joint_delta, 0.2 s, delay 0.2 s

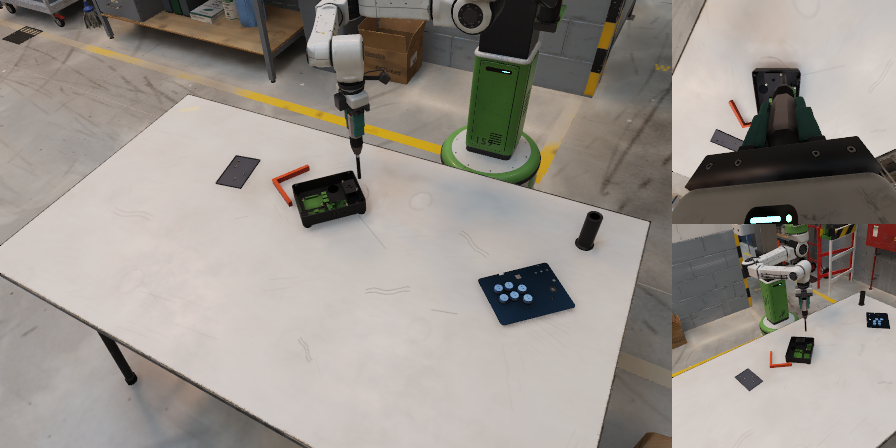R joints 90 87 -87 115 -92 94 -120, 653 -206 1043, -1 0 -100, 58 82 0, 33. Torso joints 464. Base. Camera 1652 381 1897, -57 -39 -73, -49 87 -9

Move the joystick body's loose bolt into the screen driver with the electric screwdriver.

R511495492483492493430467 B500500500
